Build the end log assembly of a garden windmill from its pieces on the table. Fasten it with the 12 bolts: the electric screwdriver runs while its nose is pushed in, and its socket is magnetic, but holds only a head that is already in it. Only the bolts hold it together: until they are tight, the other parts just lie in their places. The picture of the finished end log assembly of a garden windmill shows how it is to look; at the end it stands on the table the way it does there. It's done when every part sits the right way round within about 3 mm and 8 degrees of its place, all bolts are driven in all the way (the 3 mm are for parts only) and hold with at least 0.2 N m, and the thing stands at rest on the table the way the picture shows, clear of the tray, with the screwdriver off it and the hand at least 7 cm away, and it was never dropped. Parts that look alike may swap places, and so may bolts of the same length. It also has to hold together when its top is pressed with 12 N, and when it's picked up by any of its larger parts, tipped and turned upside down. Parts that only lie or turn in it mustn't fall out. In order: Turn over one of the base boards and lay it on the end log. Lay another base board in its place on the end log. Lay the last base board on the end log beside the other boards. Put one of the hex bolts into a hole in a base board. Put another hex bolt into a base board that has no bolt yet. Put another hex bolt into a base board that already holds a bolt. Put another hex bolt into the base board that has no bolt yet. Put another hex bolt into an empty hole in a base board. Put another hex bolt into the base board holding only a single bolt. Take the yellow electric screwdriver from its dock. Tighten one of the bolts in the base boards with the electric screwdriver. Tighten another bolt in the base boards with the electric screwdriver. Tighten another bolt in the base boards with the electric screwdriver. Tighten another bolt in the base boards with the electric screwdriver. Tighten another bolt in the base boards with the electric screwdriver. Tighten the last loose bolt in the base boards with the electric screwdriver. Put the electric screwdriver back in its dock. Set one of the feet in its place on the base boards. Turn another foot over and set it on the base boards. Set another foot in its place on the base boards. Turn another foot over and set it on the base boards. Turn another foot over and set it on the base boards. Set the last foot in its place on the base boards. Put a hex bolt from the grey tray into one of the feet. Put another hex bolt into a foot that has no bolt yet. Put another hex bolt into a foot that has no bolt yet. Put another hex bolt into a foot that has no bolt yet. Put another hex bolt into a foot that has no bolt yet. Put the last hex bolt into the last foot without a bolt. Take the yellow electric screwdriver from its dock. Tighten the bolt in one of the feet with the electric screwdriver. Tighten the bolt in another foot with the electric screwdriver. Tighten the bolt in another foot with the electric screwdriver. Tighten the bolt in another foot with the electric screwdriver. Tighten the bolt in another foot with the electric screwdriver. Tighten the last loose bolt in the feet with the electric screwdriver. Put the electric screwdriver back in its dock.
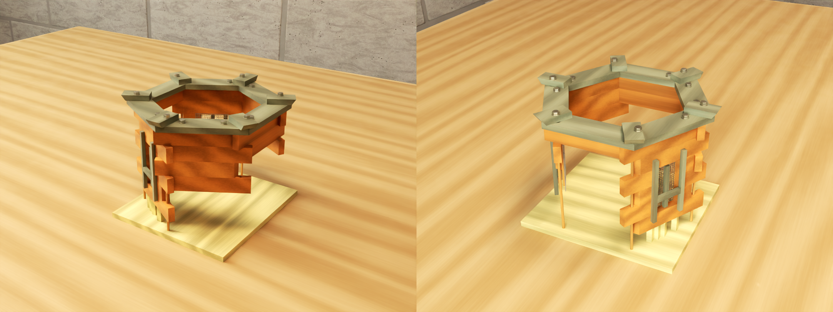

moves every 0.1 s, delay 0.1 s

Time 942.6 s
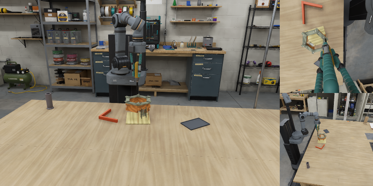C520 R495585570499600497453502588030e466506621

hold
R500507499
hold
R499508500
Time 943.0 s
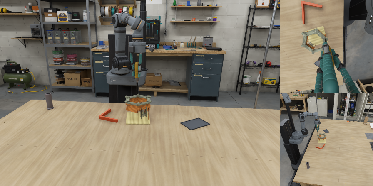C520 R495585570499600497453502588030e466506621

R499507500
hold
hold
hold
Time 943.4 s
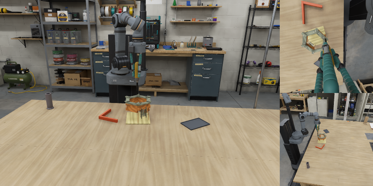C520 R495586570499600497453502588030e466506621

R499508500
hold
hold
R500507499
